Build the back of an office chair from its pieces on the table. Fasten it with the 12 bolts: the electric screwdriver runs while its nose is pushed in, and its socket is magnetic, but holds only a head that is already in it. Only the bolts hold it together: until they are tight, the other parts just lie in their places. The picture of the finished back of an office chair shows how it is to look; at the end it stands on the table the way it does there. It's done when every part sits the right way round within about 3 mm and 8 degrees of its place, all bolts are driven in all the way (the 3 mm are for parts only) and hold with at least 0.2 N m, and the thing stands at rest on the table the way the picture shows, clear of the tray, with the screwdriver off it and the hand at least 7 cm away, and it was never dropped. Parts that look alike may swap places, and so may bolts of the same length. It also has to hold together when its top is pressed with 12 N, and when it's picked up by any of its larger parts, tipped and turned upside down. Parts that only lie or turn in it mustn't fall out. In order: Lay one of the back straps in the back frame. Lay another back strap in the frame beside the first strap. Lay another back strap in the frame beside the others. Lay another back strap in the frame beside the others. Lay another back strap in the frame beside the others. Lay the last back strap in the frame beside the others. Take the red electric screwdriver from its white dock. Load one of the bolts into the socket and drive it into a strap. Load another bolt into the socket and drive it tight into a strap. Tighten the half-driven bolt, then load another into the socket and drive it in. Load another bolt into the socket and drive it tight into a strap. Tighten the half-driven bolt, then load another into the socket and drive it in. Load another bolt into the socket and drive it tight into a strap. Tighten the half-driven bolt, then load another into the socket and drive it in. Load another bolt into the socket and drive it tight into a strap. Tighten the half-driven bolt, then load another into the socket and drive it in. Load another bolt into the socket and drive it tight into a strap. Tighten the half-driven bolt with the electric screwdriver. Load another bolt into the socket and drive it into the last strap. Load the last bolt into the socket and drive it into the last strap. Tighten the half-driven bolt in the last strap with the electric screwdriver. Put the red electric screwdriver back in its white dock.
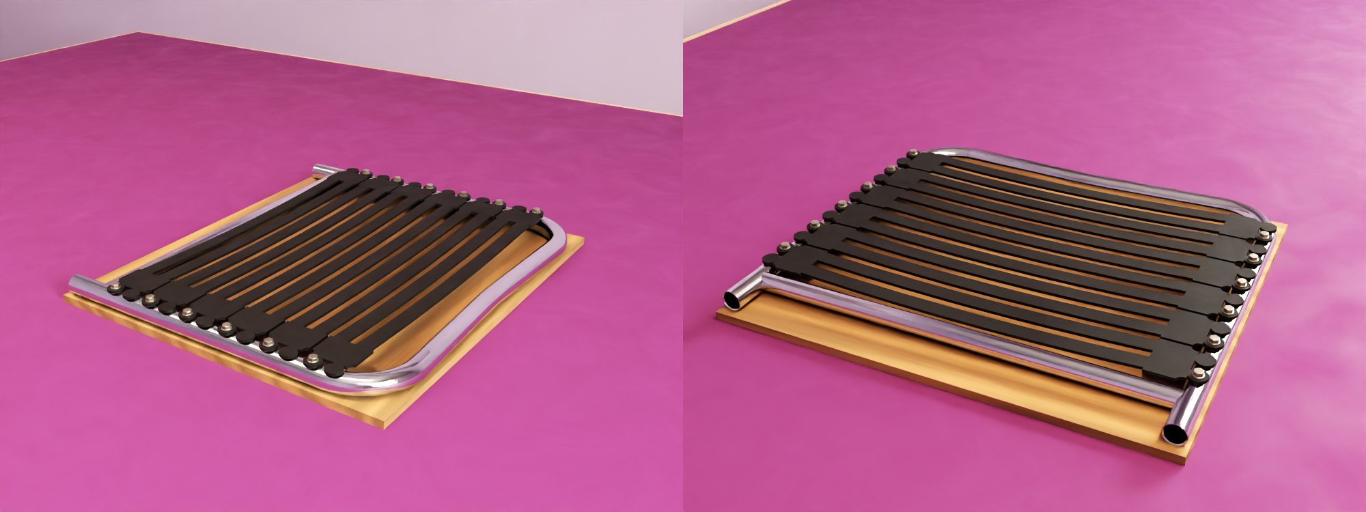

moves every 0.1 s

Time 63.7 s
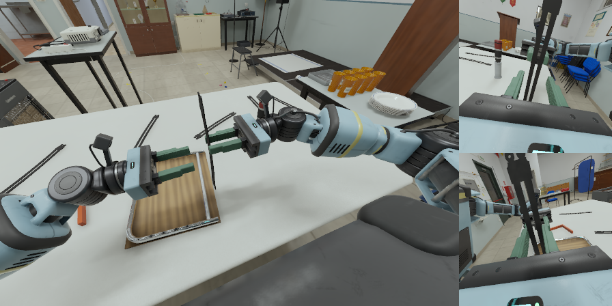C547 R488561313406501466466500594027e612562304 L479568310594500535535499406045e379577231 E479547

L520500507500500499493
L520500508
L517500506501500499500
L513500505
L510501504
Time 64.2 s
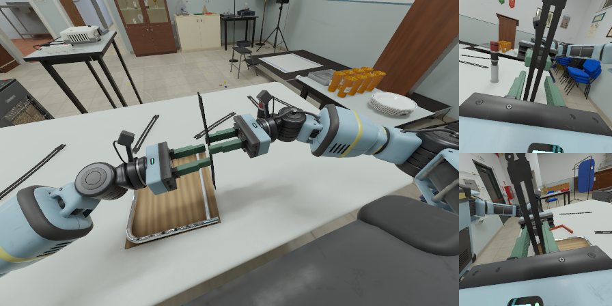C547 R488561313406501466466500594027e612562304 L488568313594499535535500406038e384578238 E479547

hold
hold
L500500500500500500485
hold
hold
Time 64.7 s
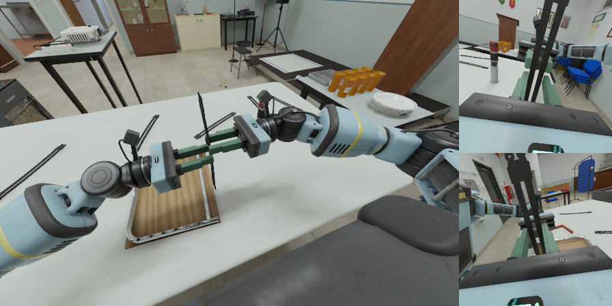C547 R488561313406500466466500594027e612562304 L489568314594499535535500406028e385578239 E479547

hold
hold
L500500499500500500494
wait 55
R500500501500500501519
hold
R500500500500500500500
